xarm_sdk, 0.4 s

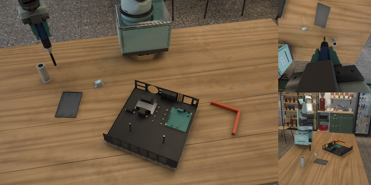R 200 -435 314, -1 1 -100, 26 -96 -1, 33. Camera 1050 -164 892, -64 8 -76, 15 99 -2
arm.set_servo_cartesian([199.6, -435.4, 314.4, -179.4, 0.2, 15.3])
arm.set_gripper_position(295)

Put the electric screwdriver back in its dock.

arm.set_servo_cartesian([151.4, -503.7, 319.9, -179.5, 0.3, 23.8])
arm.set_gripper_position(2)
